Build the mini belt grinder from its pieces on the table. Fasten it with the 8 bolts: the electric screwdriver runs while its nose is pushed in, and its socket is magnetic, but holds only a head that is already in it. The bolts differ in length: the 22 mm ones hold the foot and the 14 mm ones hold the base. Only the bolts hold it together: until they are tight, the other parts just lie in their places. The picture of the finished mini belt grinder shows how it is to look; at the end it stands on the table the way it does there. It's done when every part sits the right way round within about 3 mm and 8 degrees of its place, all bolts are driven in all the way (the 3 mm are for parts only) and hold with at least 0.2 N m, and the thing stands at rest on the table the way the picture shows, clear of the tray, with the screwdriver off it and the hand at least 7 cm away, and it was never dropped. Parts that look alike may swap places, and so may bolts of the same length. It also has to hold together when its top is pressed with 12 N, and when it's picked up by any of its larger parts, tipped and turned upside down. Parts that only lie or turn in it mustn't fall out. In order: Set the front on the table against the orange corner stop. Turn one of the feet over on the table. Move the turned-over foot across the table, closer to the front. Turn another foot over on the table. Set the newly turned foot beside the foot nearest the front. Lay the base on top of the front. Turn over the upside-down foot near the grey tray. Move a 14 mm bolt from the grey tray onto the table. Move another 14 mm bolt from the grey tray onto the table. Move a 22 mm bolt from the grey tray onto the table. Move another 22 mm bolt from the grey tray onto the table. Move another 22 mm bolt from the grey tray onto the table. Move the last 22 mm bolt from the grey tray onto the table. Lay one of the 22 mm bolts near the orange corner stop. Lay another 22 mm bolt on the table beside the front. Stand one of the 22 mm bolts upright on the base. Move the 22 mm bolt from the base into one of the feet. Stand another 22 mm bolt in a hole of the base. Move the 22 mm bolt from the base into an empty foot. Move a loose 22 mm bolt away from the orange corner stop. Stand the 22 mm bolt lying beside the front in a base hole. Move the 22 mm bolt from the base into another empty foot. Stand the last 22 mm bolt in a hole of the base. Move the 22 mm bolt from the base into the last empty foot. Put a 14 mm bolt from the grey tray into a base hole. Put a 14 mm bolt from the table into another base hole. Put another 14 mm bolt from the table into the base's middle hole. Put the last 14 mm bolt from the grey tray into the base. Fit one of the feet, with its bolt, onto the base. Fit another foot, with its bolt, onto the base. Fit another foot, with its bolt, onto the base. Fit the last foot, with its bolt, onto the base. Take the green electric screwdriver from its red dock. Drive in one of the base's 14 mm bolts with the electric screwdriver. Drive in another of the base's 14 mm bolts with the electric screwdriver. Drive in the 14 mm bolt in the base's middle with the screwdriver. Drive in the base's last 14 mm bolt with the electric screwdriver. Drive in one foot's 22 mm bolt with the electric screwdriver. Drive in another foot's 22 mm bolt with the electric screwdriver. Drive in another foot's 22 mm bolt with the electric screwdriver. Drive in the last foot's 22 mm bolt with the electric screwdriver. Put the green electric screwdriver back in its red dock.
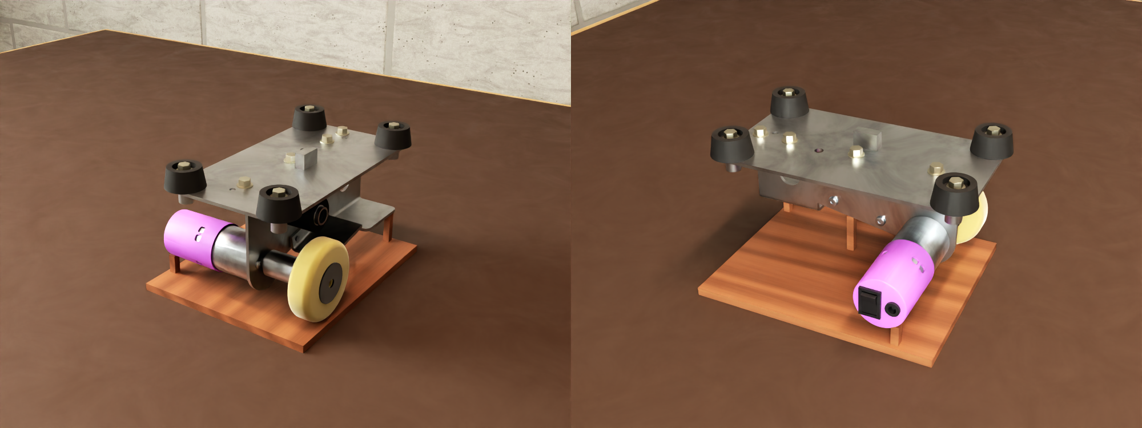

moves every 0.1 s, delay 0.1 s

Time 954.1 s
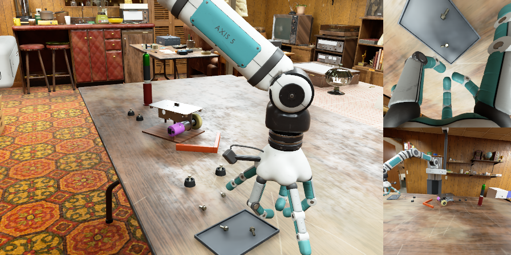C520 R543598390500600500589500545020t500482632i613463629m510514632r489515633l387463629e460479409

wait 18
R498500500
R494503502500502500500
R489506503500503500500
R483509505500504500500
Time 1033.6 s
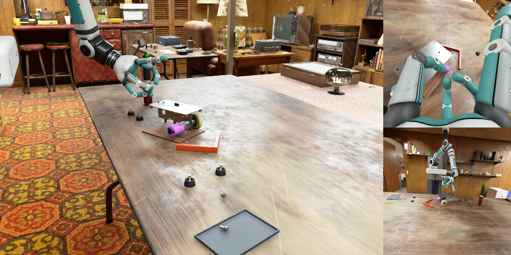C520 R469566523583553481450554432021t500482633i611463630m511515633r489515633l387463629e400441494

R512498470530535497500
R512498470529535496500
R512498471528535495500
R512498471528536494500
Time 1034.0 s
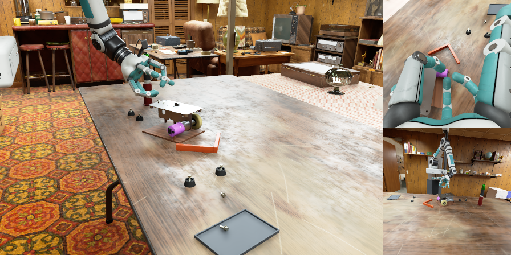C520 R474566510571562466433574493021t500482633i611463630m511515633r489515633l387463629e406438489

R512498472527537493500
R512498472525537493500
R512497471524537492500
R511497471524538491500
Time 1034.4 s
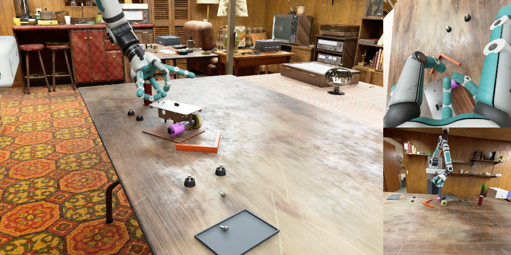C520 R479566498556571457454570555021t500482633i611463630m511515633r489515633l387463629e412435482

R510498471523539490500
R511499471521539490500
R511499471520539489500
R511499471520540489500
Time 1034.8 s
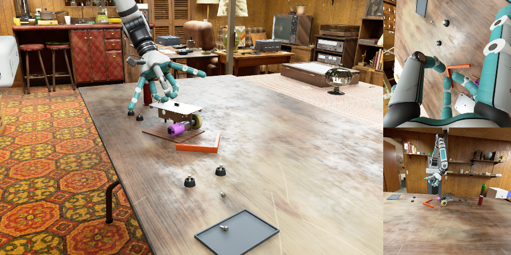C520 R484566486541579454507548588021t500482633i611463630m511515633r489515633l387463629e418432474

R510499471519540489500
R510499472517541489500
R510500472516541488500
R510500472516541488500
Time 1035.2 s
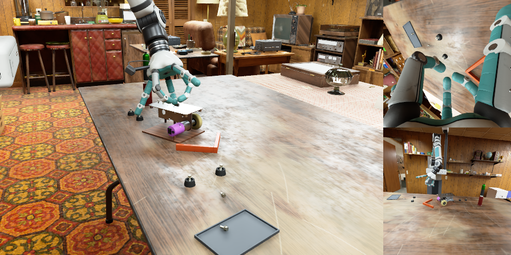C520 R488566474527585456564518575021t500482633i611463630m511515633r489515633l387463629e422430466

R509499471515541489500
R510499471514542489500
R511500471513542489500
R510501471513542489500
